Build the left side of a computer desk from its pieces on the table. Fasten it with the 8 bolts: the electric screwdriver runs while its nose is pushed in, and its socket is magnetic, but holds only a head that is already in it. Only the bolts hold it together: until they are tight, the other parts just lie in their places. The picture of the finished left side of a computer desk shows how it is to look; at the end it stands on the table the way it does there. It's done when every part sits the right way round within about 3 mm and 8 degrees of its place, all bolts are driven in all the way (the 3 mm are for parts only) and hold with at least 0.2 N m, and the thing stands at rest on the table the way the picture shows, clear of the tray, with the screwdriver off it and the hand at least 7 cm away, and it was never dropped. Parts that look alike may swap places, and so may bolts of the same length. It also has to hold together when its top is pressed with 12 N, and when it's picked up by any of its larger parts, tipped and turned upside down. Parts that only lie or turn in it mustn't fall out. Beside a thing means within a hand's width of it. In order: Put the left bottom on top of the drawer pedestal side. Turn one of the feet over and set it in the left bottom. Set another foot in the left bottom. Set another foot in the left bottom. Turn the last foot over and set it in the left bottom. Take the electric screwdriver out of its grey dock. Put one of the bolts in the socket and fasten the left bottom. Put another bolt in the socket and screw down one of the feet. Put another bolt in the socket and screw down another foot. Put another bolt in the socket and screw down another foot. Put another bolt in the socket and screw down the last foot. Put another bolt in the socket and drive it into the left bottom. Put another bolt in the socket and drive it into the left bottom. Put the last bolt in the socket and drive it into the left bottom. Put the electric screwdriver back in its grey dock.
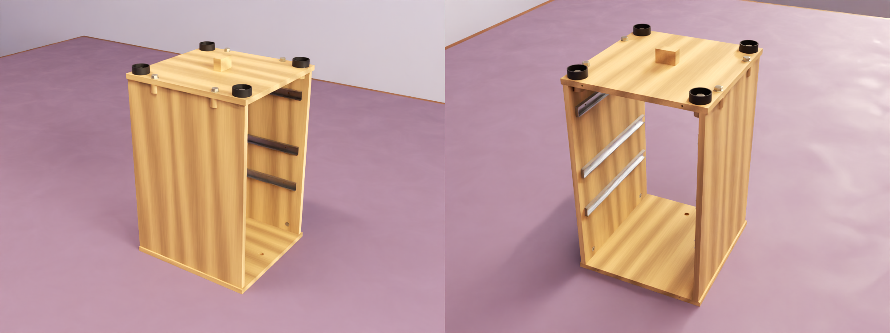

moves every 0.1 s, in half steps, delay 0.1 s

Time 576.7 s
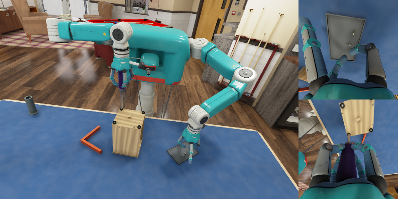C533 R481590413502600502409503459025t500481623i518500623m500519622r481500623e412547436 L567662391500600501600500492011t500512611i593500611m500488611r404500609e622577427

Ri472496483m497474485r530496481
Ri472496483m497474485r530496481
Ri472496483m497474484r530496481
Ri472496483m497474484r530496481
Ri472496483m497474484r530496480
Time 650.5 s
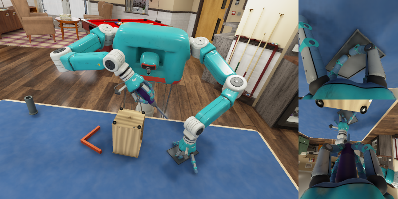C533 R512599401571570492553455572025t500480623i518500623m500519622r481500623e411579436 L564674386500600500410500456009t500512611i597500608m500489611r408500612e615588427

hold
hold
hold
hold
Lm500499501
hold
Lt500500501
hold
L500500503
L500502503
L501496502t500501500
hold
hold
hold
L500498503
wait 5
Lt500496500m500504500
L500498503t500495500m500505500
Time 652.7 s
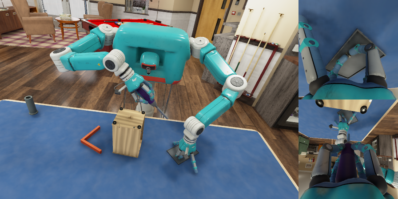C533 R512599401571570492553455572025t500480623i518500623m500519622r481500623e411579436 L564674386500600500410500456010t500512611i597500608m500488611r408500612e615588427

Rm500473483 Lt500495500m500505500
L500500503t500495500m500505500
Lt500495500m500505500
Lt500498499i499500501m500503498r496500497
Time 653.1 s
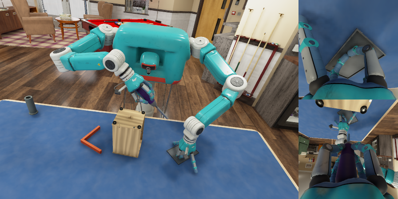C533 R512599401571570492553455572025t500480623i518500623m500519622r481500623e411579436 L564674386500600500410500456000t500506611i597500608m500494611r408500612e615588427

Lt500498497i496500503m500505496r499500499
Li494500505m500505495r502500502
Lt500496498m500506497r505500504
Li495500504r505500504
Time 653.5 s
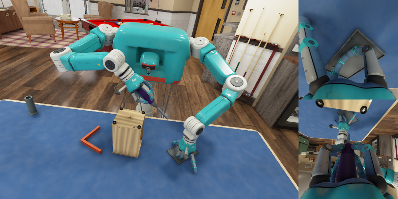C533 R512599401571570492553455572025t500480623i518500623m500519622r481500623e411579436 L564675386500600500410500456000t500506610i592500612m500495610r408500612e615588427

Li495500504r505500504
Li494500504
Lm500506496
hold
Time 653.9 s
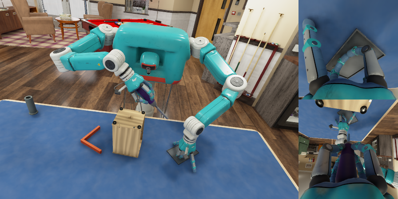C533 R512599401571570492553455572025t500480623i518500623m500519622r481500623e411579436 L564674386500600500410500456000t500505611i588500615m500494611r411500615e615588427

Li495500503
Li494500504
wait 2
Li496500503
hold
Li497500502
Li499500500
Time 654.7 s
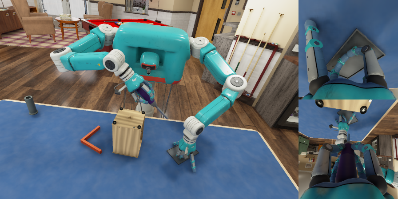C533 R512599401571570492553455572025t500480623i518500623m500519622r481500623e411579436 L564674386500600499410499456000t500505611i587500616m500494611r412500615e615588427

hold
Li498500501
Li495500503
hold
Rm499473483 Li494500503
Rm499473483
Rm499473483 Li494500503
Rm499473483 L501498502i495500503
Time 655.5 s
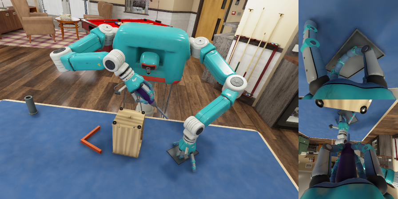C533 R512599401571570492553455572025t500480623i518500623m500519622r481500623e411579436 L564674386500600500410499456000t500505611i586500616m500494611r412500615e615588427

Rm499473483 L501496502i496500503
Rm499473483 L502490503
Rm499473483 L503480505501496504500i495500503
Rm499473483 L506468505503488510500i495500503
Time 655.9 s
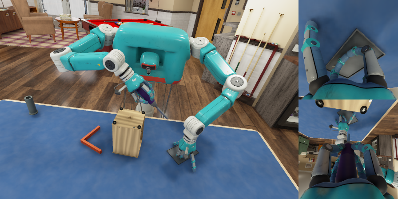C533 R512599401571570492553455572025t500480623i518500623m500519622r481500623e411579436 L564673386499600500411499455000t500505611i583500618m500494611r413500616e616587427

Rm499473483 L510458507505478521500
R501498502m499473483 L516452508506470530500
R507502503m499473483 L521450512509464537500
R516512501m499473483 L522450514513460540500
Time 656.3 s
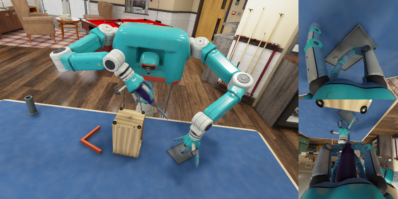C533 R512600401571570492553455572025t500480623i518500623m500519622r481500623e411579436 L567665388482598502421487440000t500505611i580500620m500494611r413500616e628584433

R532528500m499473483 L523450515517460542500
R546544499m499473483 L525450514520460542500
R557550497m499473483 L529456516524462541500
R554548496m499473483 L531460520528464539500
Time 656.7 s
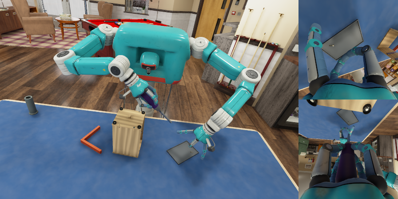C533 R518606400571570492553455572025t500480623i518500623m500519622r481500623e416582435 L570656390455589504445477419000t500505611i579500620m500494611r413500616e637583441

R540536498m499473483 L532466521528468536500
R523520501m499473483 L528470519525474531500
R511506502m499473483 L520478515519482523500
Rm499473483 L514486510512490516500
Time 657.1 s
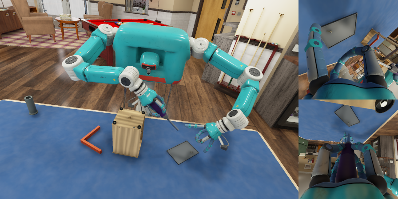C533 R527615399571570492553455572025t500480623i518500623m500519622r481500623e424587434 L576648394432573507473483405000t500505611i579500620m500495611r413500616e645584451

Rm499473483
Rm499473483 L501496502501498502500
Rm499473483
Rm499473483
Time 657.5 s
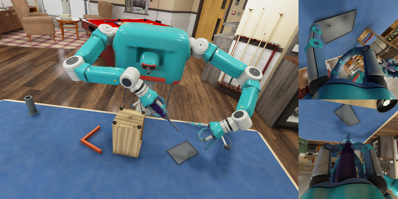C533 R528615399571570492553455572025t500480623i518500623m500519622r481500623e425587434 L578647395426567507479487403000t500505611i579500620m500495611r413500616e646585453

Rm499473483
Rm499473483
Rm499473483 L500496503
Rm499473483
Rm499473483
Rm499473483
Rm499473483
Rm499473483
Rm499473483
Rm499473483
Rm499473483
Rm499473483
Rm499473483
Rm499473483
Rm499472483
Rm499472483
Rm499473483
Rm499473483
Rm499472483
Rm499472483
Rm499472483 L491498504t500496497i499500500m500507495
Rm499473483 L476500505i498500501r501500501
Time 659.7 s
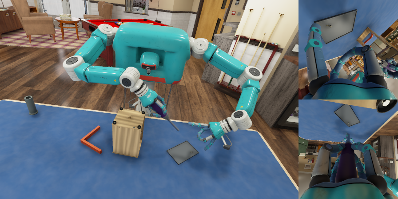C533 R528615399571570492553455572025t500480623i518500623m500519622r481500623e425587434 L578647395427567507479487403000t500505611i579500620m500495611r413500616e646585453

Rm499473483 L456500507i497500501
Rm499472483 L437502508
Rm499472483 L430500508i498500501r501500501
Rm499472483 L434494507499498498500
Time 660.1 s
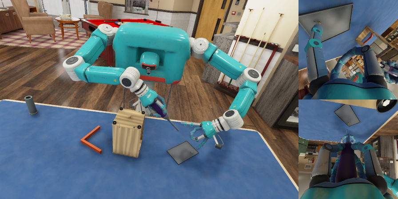C533 R528615399571570492553455572025t500480623i518500623m500519622r481500623e425587434 L565648397427567507479487403000t500505611i576500621m500495611r415500617e643587449

Rm499472483 L450490506
Rm499472483 L469490505500500500500
Rm499472483 L485492503i499500500
Rm499472483
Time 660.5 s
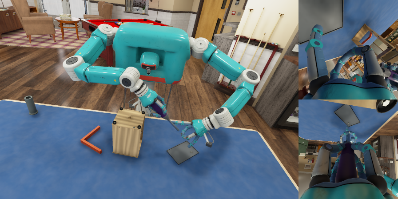C533 R528615399571570492553455572025t500480623i518500623m500519622r481500623e425587434 L558647397427568506479487403000t500505611i576500622m500495611r416500618e641587447

Rm499472483
Rm499472483
Rm499472483
Rm499472483
Rm499472483
Rm499472483
Rm499472483
Rm499472483
Rm499472483
Rm499472483
Rm499472483
Rm499472483
Rm499472483
Rm499472483
Rm499472483
Rm499472483
Rm499472483
Rm499472483
Rm499472483
Rm499472483
Rm499472483
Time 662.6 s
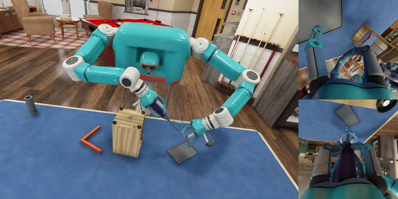C533 R528615399571570492553455572025t500480623i518500623m500519622r481500623e425587434 L558647397427568506479487403000t500505611i575500622m500495611r416500618e641587447

Rm499472483
Rm499472483
Rm499472483
Rm499472483
Rm499472483
Rm499472483
Rm499472483
Rm499472483
Rm499472483
Rm499472483
Rm499472483
Rt500518491m499472483
Rm499472483 L498494501
Rm499472483 L496486501
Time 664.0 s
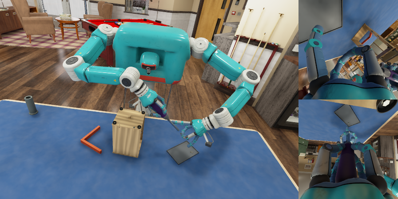C533 R528615399571570492553455572025t500480623i518500623m500519622r481500623e425587434 L557647397427568506479487403000t500505611i575500622m500495611r416500618e641587446

Rm499473483 L493480500
Rm499473483 L488478501
Rm499473483 L487480502
Rm499473483 L487484502
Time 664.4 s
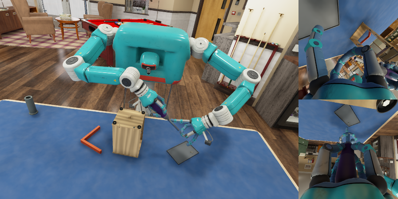C533 R528615399571570492553455572025t500480623i518500623m500519622r481500623e425587434 L555643397427568506479487403000t500505611i575500622m500495611r416500618e641585445

Rm499473483 L490486503
Rm499473483 L492488503
Rm499473483 L497490502
Rm499473483 Lt500497497i501500500m500506496
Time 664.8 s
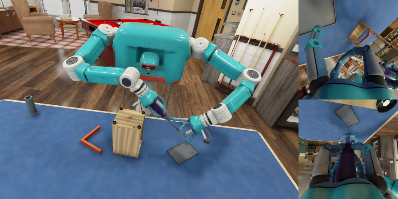C533 R528615399571570492553455572025t500480623i518500623m500519622r481500623e424587434 L554642397427568506479487403000t500505611i575500622m500495611r416500618e640585445

Rm499473483 L498494501i503500499r498500498
Rm499473483 Li504500498r497500498
Rt500519490m499473483 Li504500498
Rm499473483 Lr496500497
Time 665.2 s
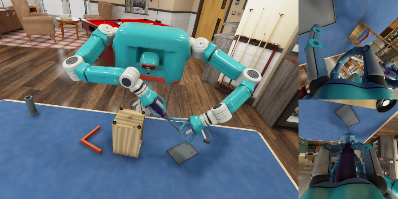C533 R527615399571570492553455572025t500480623i518500623m500519622r481500623e424587434 L554642397427568506479487403000t500505611i578500620m500495611r415500618e640585445

Rm499473483 Li503500499
Rm499473483
Rm499473483
Rm499473483
Rm499473483
Rm499473483
Rm499473483
Rm499473483
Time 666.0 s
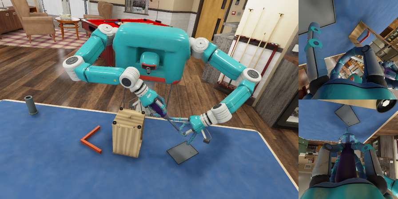C533 R527615399571570492553455572025t500480623i518500623m500519622r481500623e424587434 L553642397427568506479487403000t500505611i582500619m500495611r416500618e640585445

Rm499473483 Lr496500497
Rm499473483
R500496503496494501500m499473483
R500496503480478502500m499473483
R500496503463464504500m499473483
R501496504456458504500m499473483
